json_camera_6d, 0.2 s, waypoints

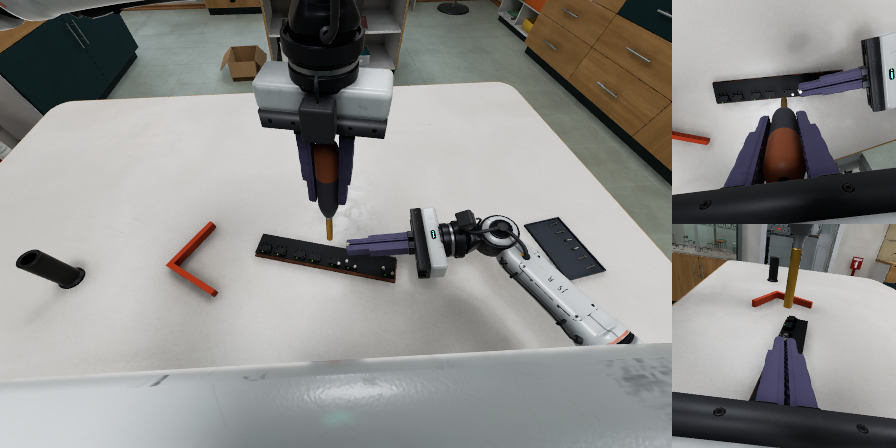R 35 47 512, -97 10 21, 4 -83 56, 2. L -11 -47 374, 0 56 83, 99 13 -8, 32. Base. Camera 522, 0 -56 -83
{"right": {"position": [0.035, 0.047, 0.512], "rotation": [-0.229, -0.552, -0.802, 0.039, -0.829, 0.559], "gripper": 0.002}, "left": {"position": [-0.011, -0.047, 0.374], "rotation": [0.151, -0.820, 0.551, 0.989, 0.126, -0.083], "gripper": 0.032}, "base": [0.000, 0.000, 0.000]}

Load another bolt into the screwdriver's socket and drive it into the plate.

{"right": {"position": [0.016, 0.046, 0.507], "rotation": [-0.117, -0.555, -0.823, 0.039, -0.831, 0.555], "gripper": 0.000}, "left": {"position": [-0.011, -0.046, 0.373], "rotation": [0.127, -0.824, 0.553, 0.992, 0.108, -0.067], "gripper": 0.022}, "base": [0.000, 0.000, 0.000]}
